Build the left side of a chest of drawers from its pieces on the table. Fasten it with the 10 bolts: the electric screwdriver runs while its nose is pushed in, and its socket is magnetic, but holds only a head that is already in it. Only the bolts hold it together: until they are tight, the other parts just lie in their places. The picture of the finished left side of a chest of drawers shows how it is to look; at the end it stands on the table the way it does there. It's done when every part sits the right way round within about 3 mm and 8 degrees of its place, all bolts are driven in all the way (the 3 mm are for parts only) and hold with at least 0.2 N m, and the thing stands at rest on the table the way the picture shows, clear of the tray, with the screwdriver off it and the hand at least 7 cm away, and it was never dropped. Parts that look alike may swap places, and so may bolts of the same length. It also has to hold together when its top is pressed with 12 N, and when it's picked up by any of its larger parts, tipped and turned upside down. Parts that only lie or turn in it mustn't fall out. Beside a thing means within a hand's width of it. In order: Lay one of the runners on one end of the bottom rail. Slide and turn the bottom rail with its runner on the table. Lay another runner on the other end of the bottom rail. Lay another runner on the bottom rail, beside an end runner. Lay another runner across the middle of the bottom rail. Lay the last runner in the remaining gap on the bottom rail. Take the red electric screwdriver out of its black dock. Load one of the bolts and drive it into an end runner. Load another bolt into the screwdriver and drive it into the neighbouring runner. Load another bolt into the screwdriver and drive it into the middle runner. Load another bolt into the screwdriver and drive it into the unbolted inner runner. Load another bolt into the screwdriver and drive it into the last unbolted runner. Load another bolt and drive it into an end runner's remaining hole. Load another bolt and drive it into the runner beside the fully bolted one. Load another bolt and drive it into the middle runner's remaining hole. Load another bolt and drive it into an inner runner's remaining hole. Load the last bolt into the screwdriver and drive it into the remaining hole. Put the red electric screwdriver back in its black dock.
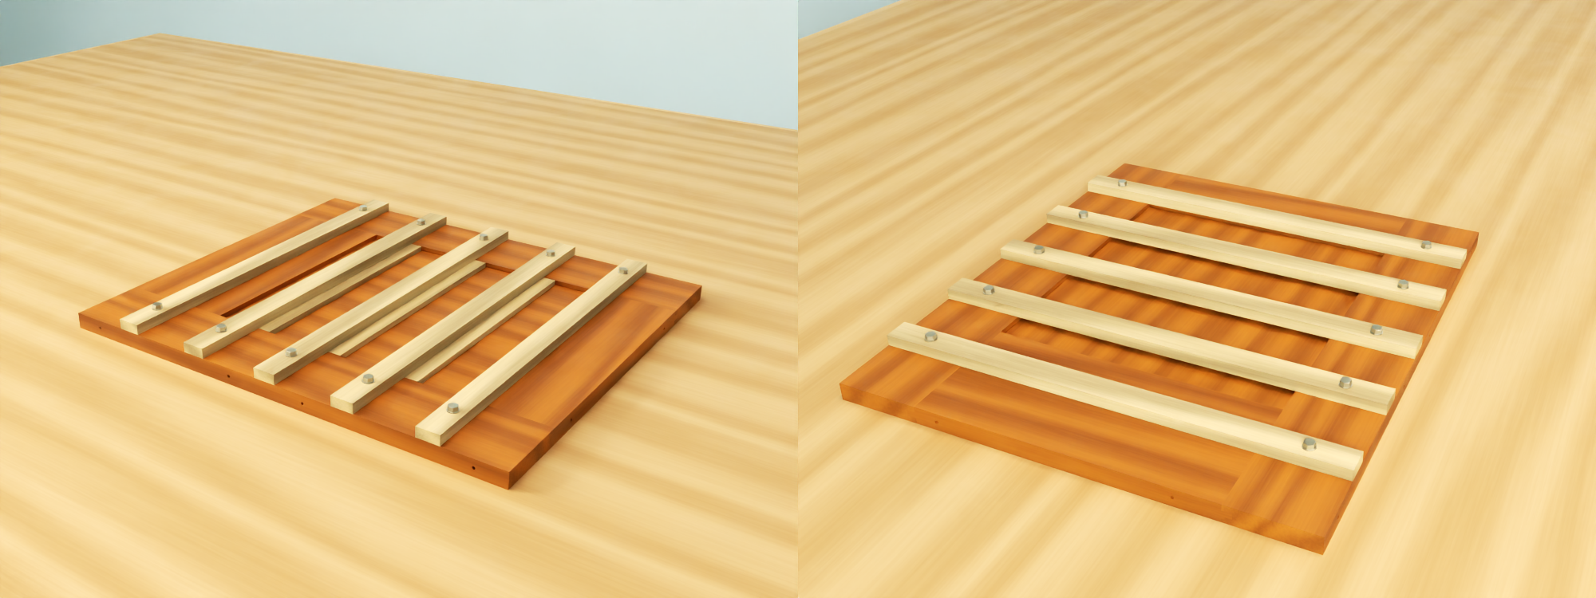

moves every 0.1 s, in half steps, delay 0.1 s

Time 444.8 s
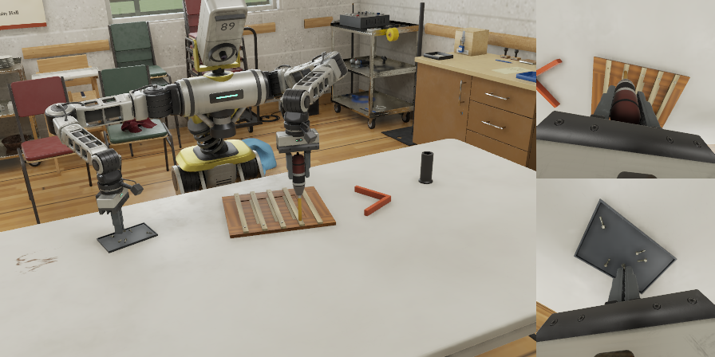C523 R385676581503600500491500400002e336607633 L514644587501600500401501485036e544582652

R589478521501496484500
R602490524501496482500
R606498528501498482500
R608502528501498480500
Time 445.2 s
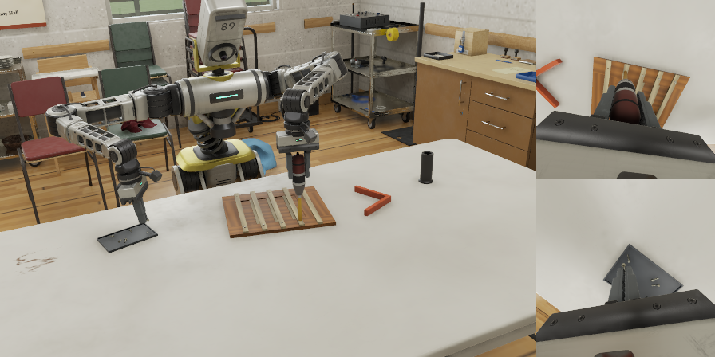C523 R406673586515599500493502400002e340608627 L514644587501600500401501485036e544582652

R608502526501496480500e531500456
R608500528501496482500
R608498528501496482500
R606498526501496480500e543506453
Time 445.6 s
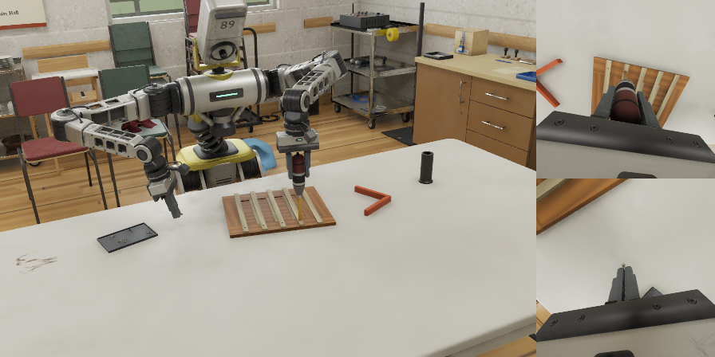C523 R430673593529596502497503400002e348609616 L514644587501600500401501485036e544582652

R606496524499496480500
R606498526499496480500
R604500528499498482500e557510454
R604500528499498482500
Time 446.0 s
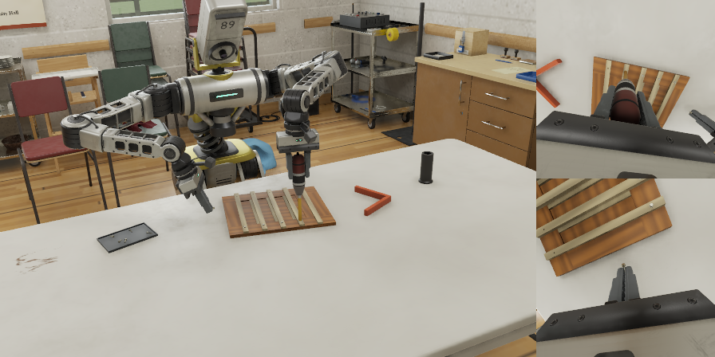C523 R453673599542591502499503400002e360611606 L514645587501600500401501485036e544582652

R606498528499496480500
R608498526499496480500
R606500526499498480500e576520467
R604498526499498480500
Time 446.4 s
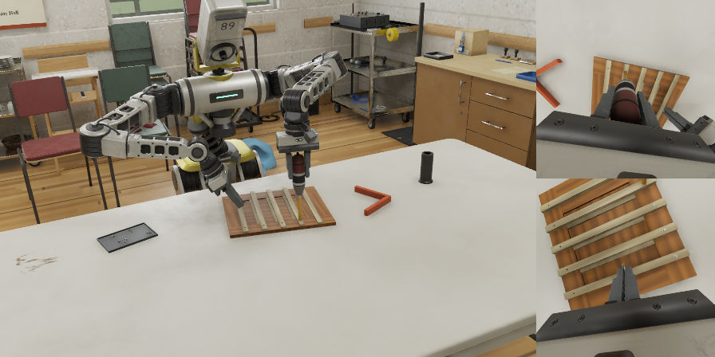C523 R480673606556583503503502400002e376615598 L514645587501600500401500485036e544582652

R602498524499498482500
R603498522499498482500
R603498522499498480500
R602498524499498480500e578528497
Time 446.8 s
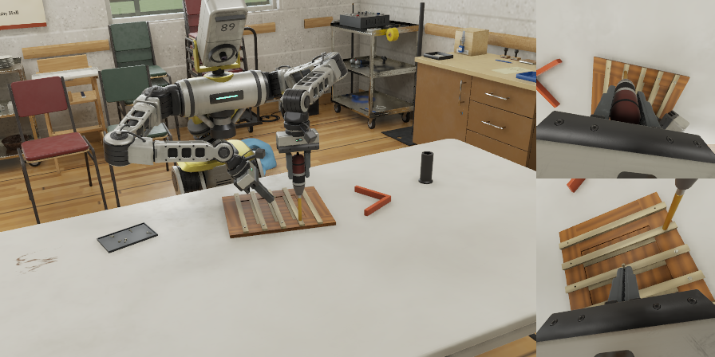C523 R500672611565576504505501400002e393621594 L514644587501600500401500485036e544583652

R581508519497498486500
R543528507498498492500
R514534499
R502524498
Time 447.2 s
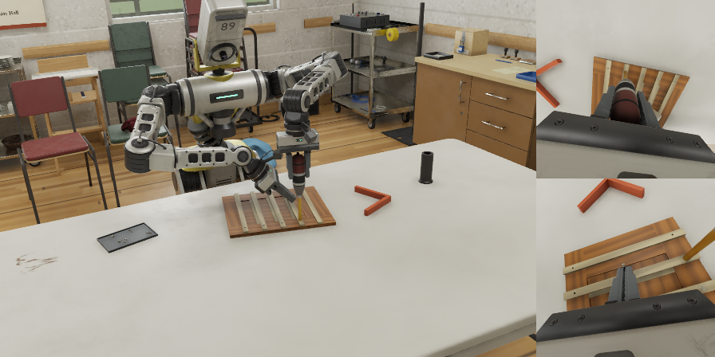C523 R511676614571571504506500400002e403627595 L514644587501600500401501485036e544582652

R498514498
hold
hold
hold
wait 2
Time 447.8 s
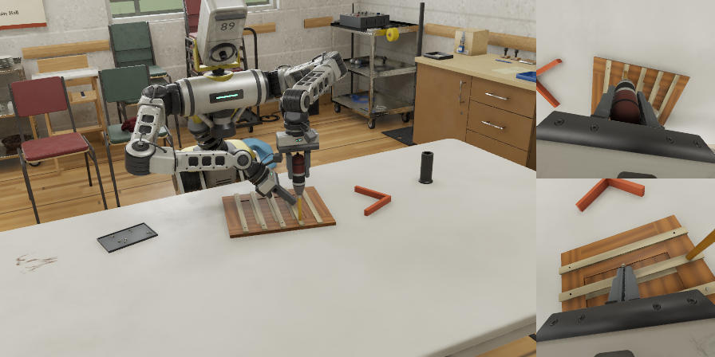C523 R511677614571570504506500400002e402628596 L514644587501600500401501485036e544582652

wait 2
L500508500
L500504500
L500498500
L500492500
L500486500
L500472500
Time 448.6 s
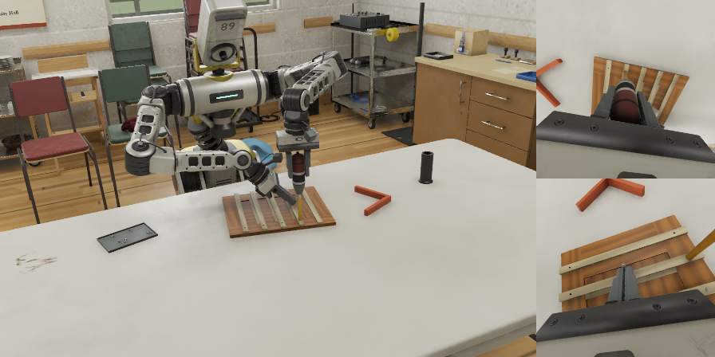C523 R511677614571570504506500400002e402628596 L514644587501600500401501486036e544582652

R496504496 L498458504498500502500
R494488496 L497450514496500508500
R484470495500496502500 L494444528495500516500
R455460487500486502500 L489450549490500527500
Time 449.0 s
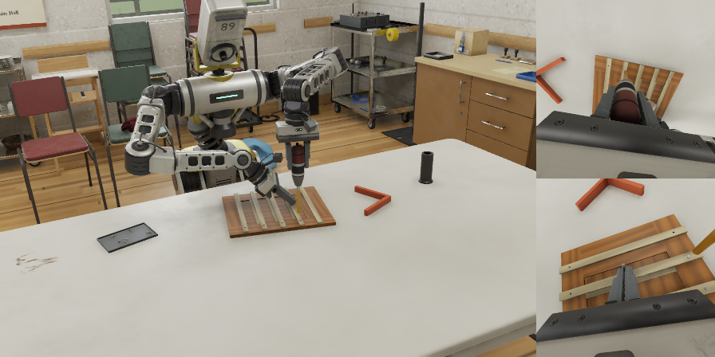C523 R510674613571571505507500400002e401625595 L513633590494600497401494486036e547578657

R429464478500478502500 L486466567484500537500
R414470475500474502500 L484472575482500541500
R410474475500472500500 L484474575485500543500
R412474475500472498500 L480480571484500541500e566532590
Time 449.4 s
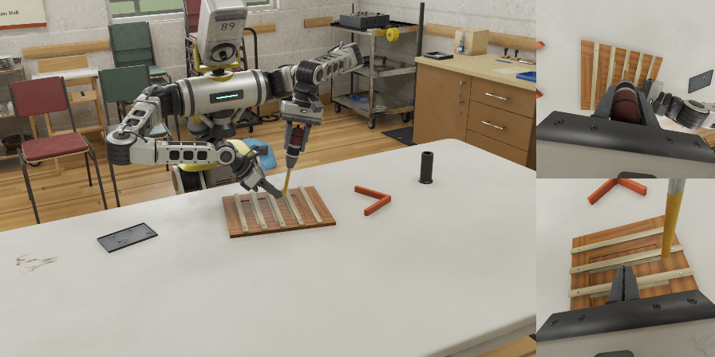C523 R495668609568571516522500403002e383617596 L510627603470594486406468488036e565581676

R422478477502474498500 L478490563486500537500
R449492487502480498500 L474508540490502527500
R478506495500488498500 L473526516495502514500
R494508498500494500500 L476530499
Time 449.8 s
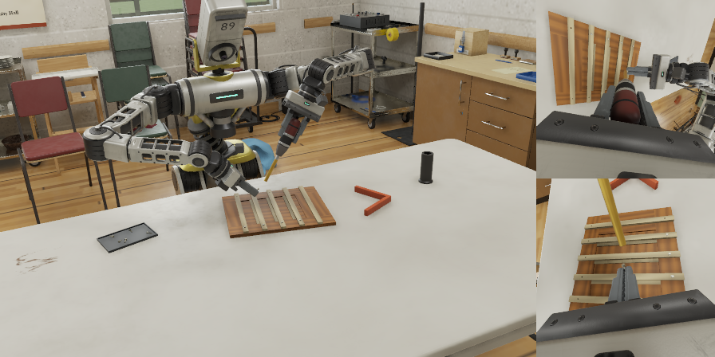C523 R481665605566570527539500408002e374617599 L504628614448582477416446493036e573587687

L484522495500500502500
R498500500 L492510496
hold
hold
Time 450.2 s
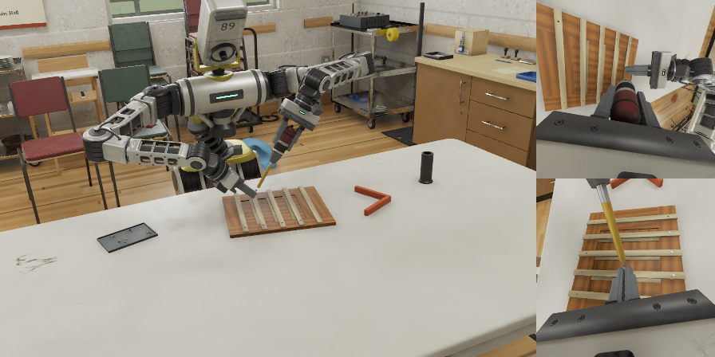C523 R481665605566570528540500408002e374617599 L502631613448582477417445493036e572588685

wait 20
R500498500
hold
hold
hold
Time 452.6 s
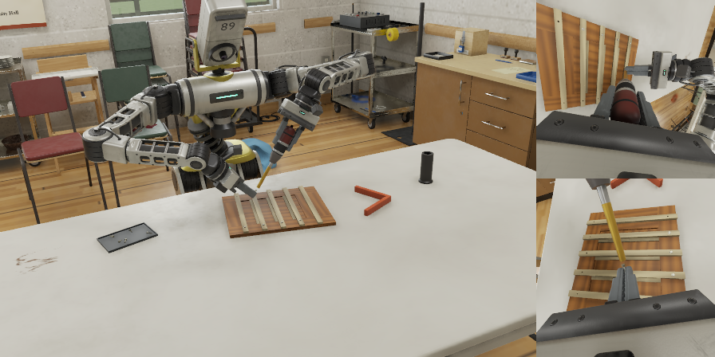C523 R481665605566570528540500408002e374617599 L502631613448582477417445493036e572588685

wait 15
R502498500
R506496500
R506494502
R504494502
hold
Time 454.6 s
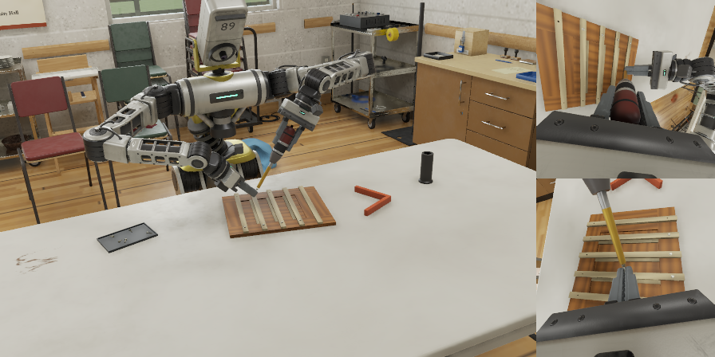C523 R482664605565570528540500408002e374617599 L502631613448582477417445493036e572588685

R502496500 L500498500502496502500
L500498500510482505500
R502498498 L502498500521468509500
R502500502 L502498500527460510500
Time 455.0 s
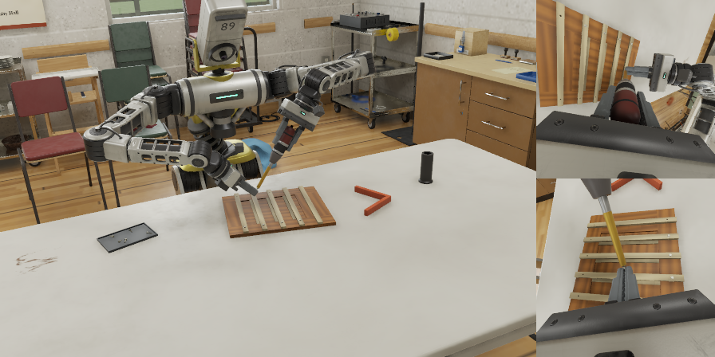C523 R482663605565570528540500408002e375617599 L502631613447582477421443478036e572588685

R502500504 L500500500527458512500e496484504
R498498504 L500500502527460512500
R498494502 L500498502525460511500
L500498500525458511500
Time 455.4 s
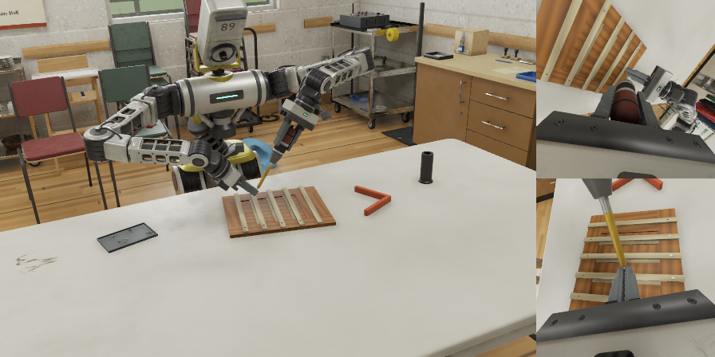C523 R482663605565570528540500408002e375617599 L502631614447582477441445440036e571585686

R502498498 L502500500527458510500
R502500498 L502500500527458510500
L500500502527458510500
L500498502527460510500
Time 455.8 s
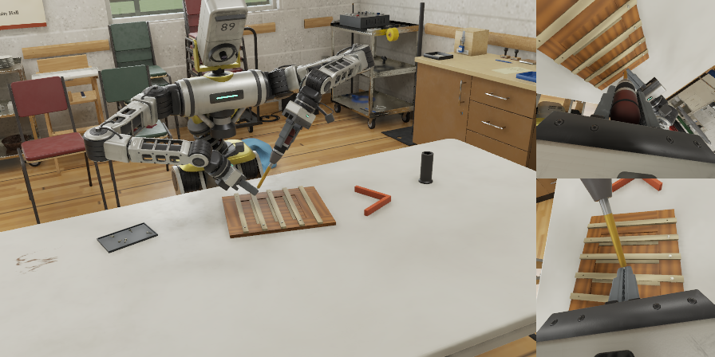C523 R482663605565570528540500408002e375617598 L503631614447582477466454418036e571583687

L500498502527460510500
L500498500527460510500
L500498502527460510500
L500498502527460510500
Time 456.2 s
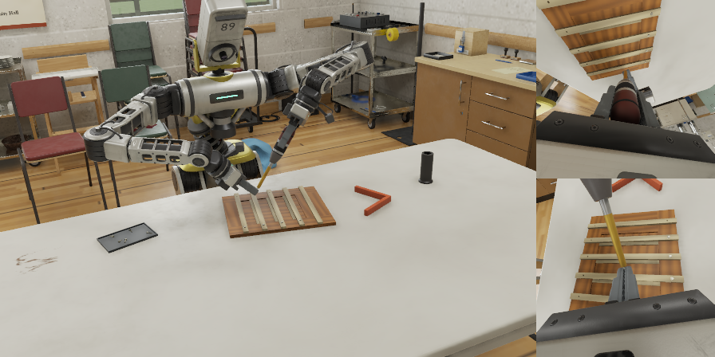C523 R482663605566570528540500408001e375617598 L503631614447582477497471404036e570580687

L500500502527460510500e492480502
L500500502529460510500
L500498502529458510500
L500498502527458510500
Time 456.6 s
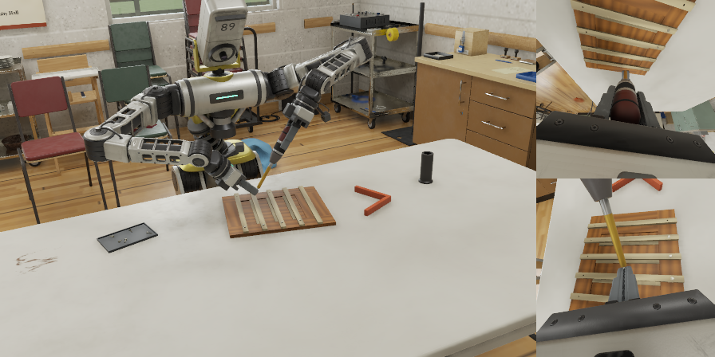C523 R482663605565570528540500408002e375617598 L502631614448582477533494406036e569576687

L500498502525462511500
L500498500516478507500
hold
hold
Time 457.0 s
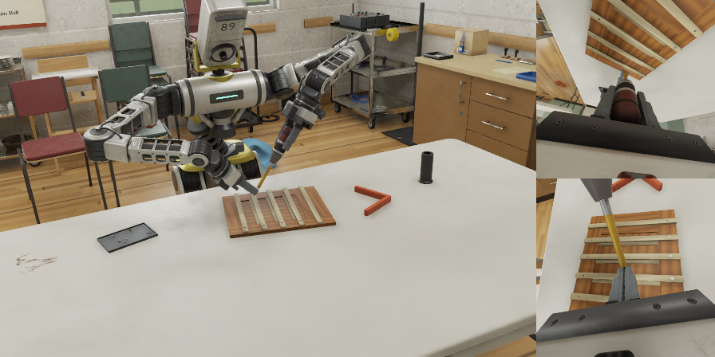C523 R482663605565570528540500408001e375617598 L502631614448582477546504411036e568575688

hold
L500498502
hold
hold
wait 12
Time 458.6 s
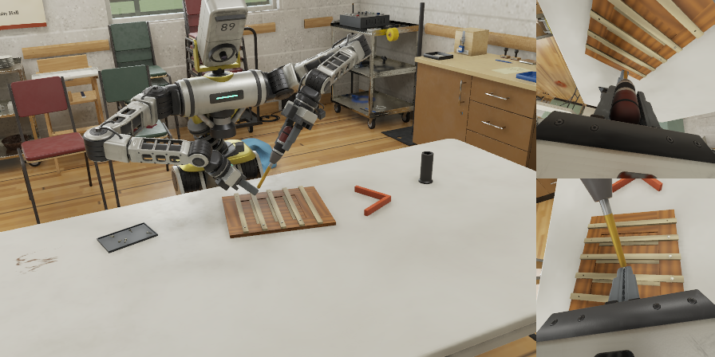C523 R482663605566570528540500408001e375617598 L502631614448582477546504411036e568575688

hold
hold
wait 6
R500502500500500500514
R500502500500500500512
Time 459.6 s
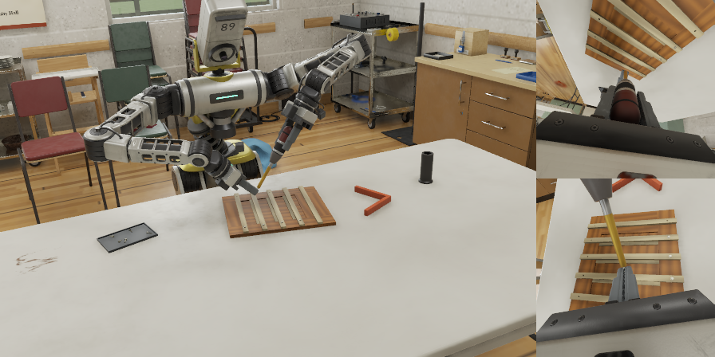C523 R482663605566570528540500408015e375617598 L502631614448582477546504411036e568575688

R500500502 L500498500
hold
R496496498 L504494502
R482486493 L512480505498500500500
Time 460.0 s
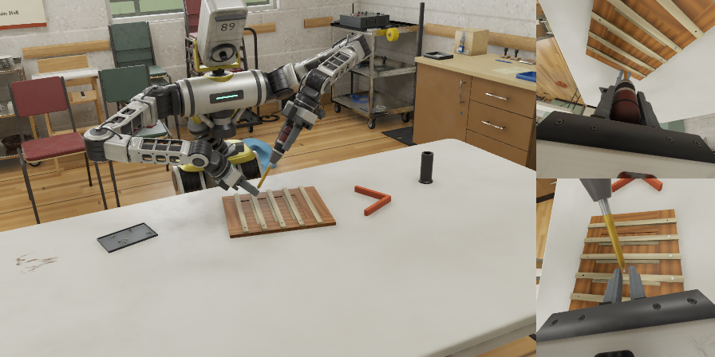C523 R482663605565570528540500408013e375617599 L503631614447582478545505411036e568575688

R461478488500504506500e469478512 L522470503494510494500
R433484482503510514500 L529478488485532481500
R410498477505514522500 L532492472478554469500
R400508476508518526500 L530500464476564463500
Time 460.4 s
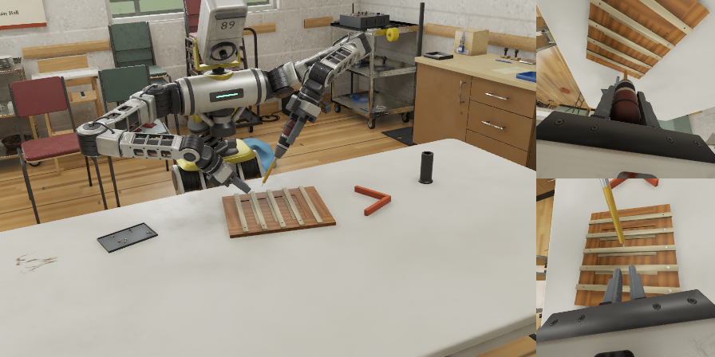C523 R471660602562574526535504406013e365612603 L508627613452585479530494405036e567574686

R400508476508520528500 L530500464476568463500
R400510476506522528500 L530500464478572465500
R398510474504522528500 L530500462482572467500
R398510474504522528500 L530500464486574469500
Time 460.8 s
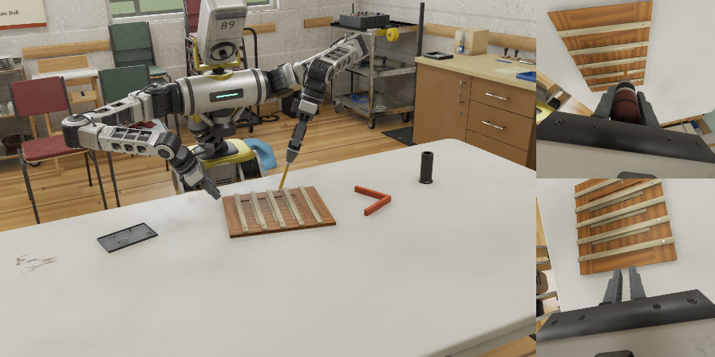C523 R446662595548586520515514402013e353609611 L516628604470595487467477409036e563574676

R398510476504522528500 L530500466488576469500
R398512476502524528500 L530500464492576470500
R396510476500524528500 L530500464496576472500
R396510476500524526500 L530502464498576474500
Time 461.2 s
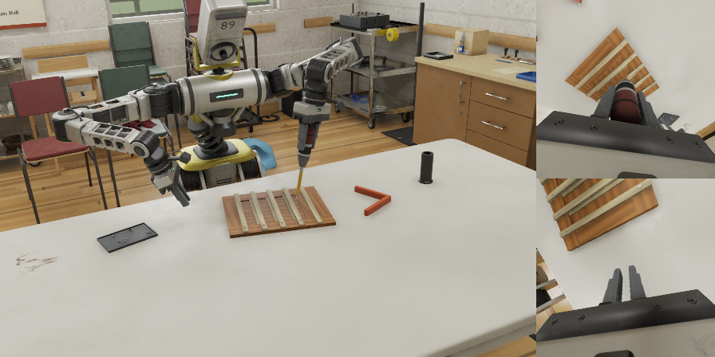C523 R427664591534593515497517401013e344607620 L521628597485599494423485438036e556575666

R398510476497526524500 L528508466501572478500
R399510478497526524500 L521526475503556482500e472512470
R396508476496526526500 L511542483501538488500
R396508476495526524500 L506542492500518494500
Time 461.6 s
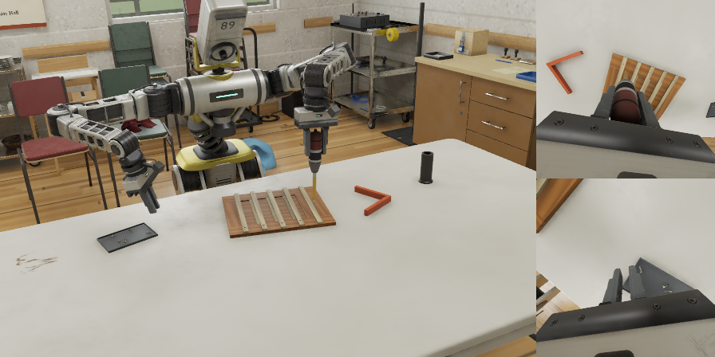C523 R401666585517598507472511405013e338607629 L527634590500600499401500483036e550578659

R401510478495526522500 L502530500500506500500
R406518478493524522500 L500516502
R421524479493520518500
R453532489497512510500
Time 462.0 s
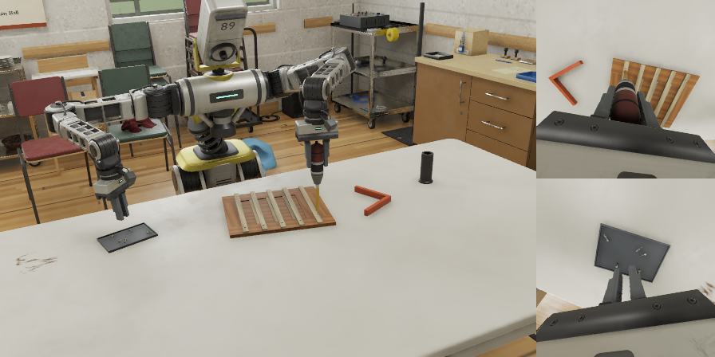C523 R383669580503600501456502410013e335606635 L527638590500600499401500486036e551580658

R484532497498504504500
R498520498
R500506500
hold
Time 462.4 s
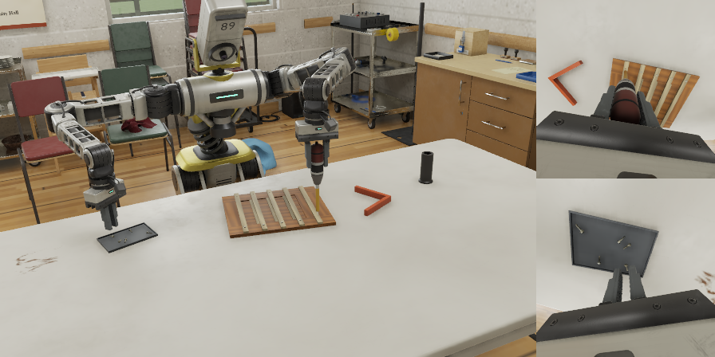C523 R379674579500600500453500412013e335606635 L527638590500600500401500486036e551580658

hold
hold
hold
hold
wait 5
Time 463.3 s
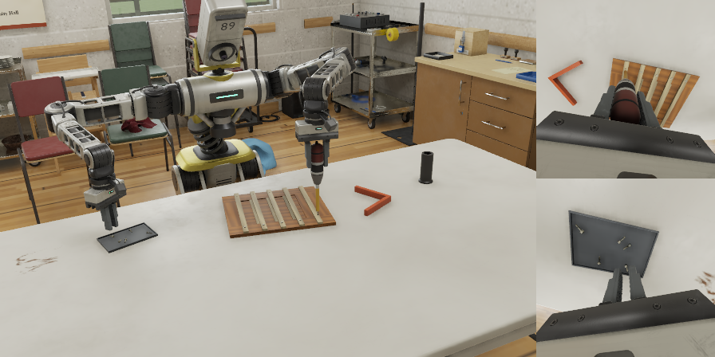C523 R379674579500600500453500412013e335606635 L527638590500600499401500486036e551580658

hold
hold
hold
hold
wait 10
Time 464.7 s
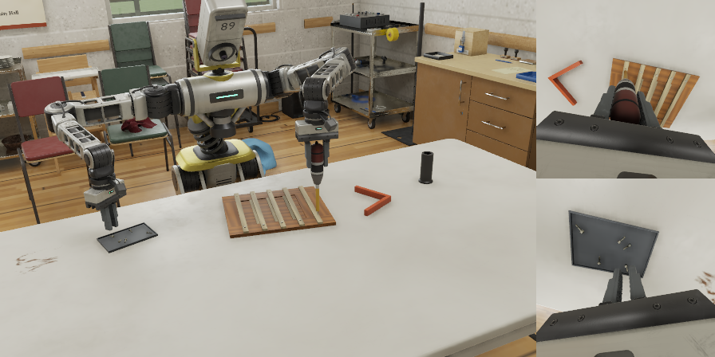C523 R379674579500600500453500412013e335606635 L527638590500600499401500486036e551580658

hold
hold
hold
hold
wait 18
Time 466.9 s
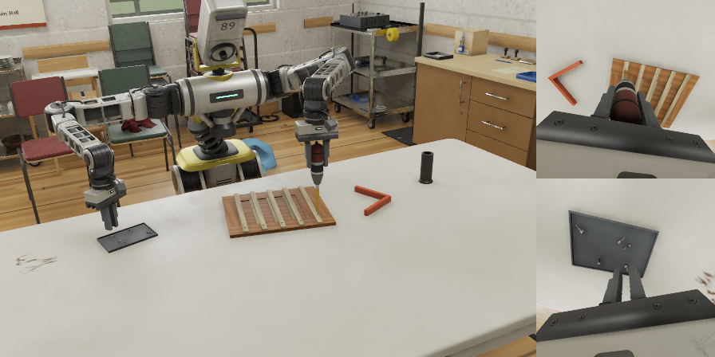C523 R379674579500600500453500412013e335606635 L527638590500600499401500486036e551580658

hold
hold
R500508500 L500500498
R500518500 L502504496
R500524500 L502506496
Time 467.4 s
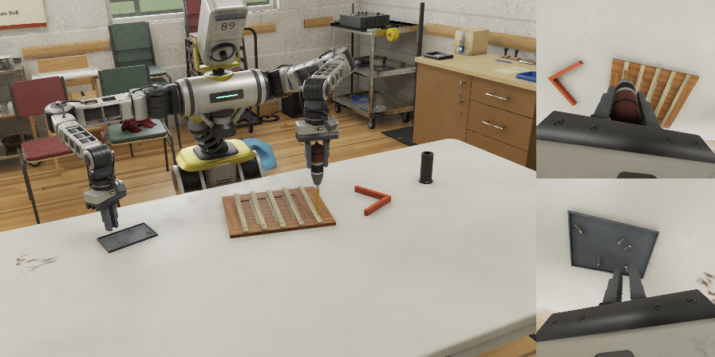C523 R379676579500600500453500412013e335607635 L527639589500600499401500486036e551581658

R500524500 L502506496
R500518500 L500504498
R500512500
R500508500 L498500502
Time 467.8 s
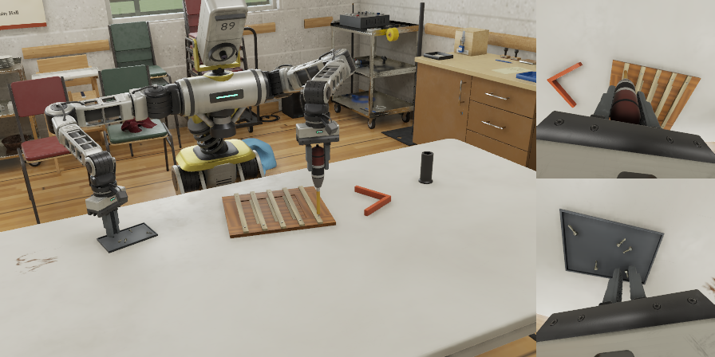C523 R379680579500600500453500412013e336607634 L528640589500600500401500486036e551581657

R500508500 L500500502
R500508500 L500502500
R500506500
R500504500 L500500500
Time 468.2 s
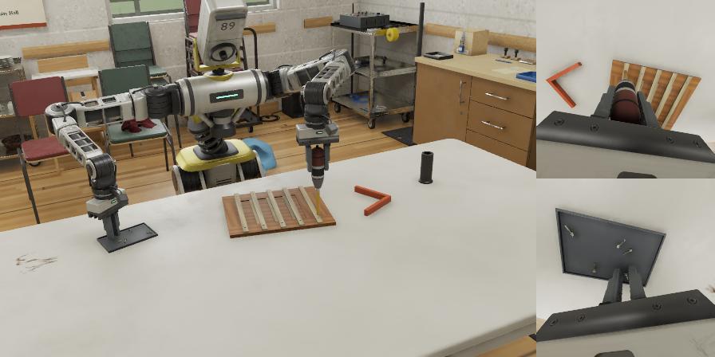C523 R379682579500600500453500412013e336607634 L528641589500600500401500486036e551582657

R500504500 L500500502
hold
L500498500
R500502500500500500487
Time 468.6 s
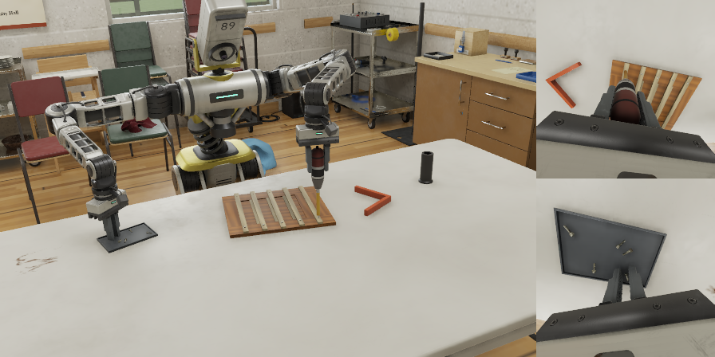C523 R379682579500600500453500412013e336607633 L528641589500600499401500486036e551582658

hold
hold
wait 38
R502502498 L500500500
R508500494 L500502500
